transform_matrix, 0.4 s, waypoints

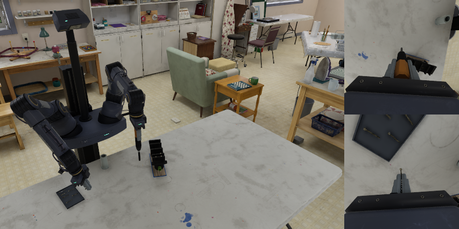R 492 -189 62, 13 28 -95, -78 62 8, 2. L 588 76 340, 0 1 -100, -98 22 0, 28. Base. Camera 1550 -424 1081, -70 52 -50, 59 81 1
right matrix: -0.612 -0.781 0.125 0.492 -0.731 0.620 0.285 -0.189 -0.300 0.083 -0.950 0.062; gripper: 0.002
left matrix: -0.220 -0.976 -0.001 0.588 -0.976 0.220 0.006 0.076 -0.005 0.002 -1.000 0.340; gripper: 0.028
base: 0.000 0.000 0.000

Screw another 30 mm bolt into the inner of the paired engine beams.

right matrix: -0.888 -0.410 0.209 0.509 -0.279 0.841 0.464 -0.140 -0.366 0.353 -0.861 0.080; gripper: 0.000
left matrix: -0.686 -0.728 -0.003 0.587 -0.728 0.686 0.004 0.076 -0.001 0.005 -1.000 0.347; gripper: 0.000
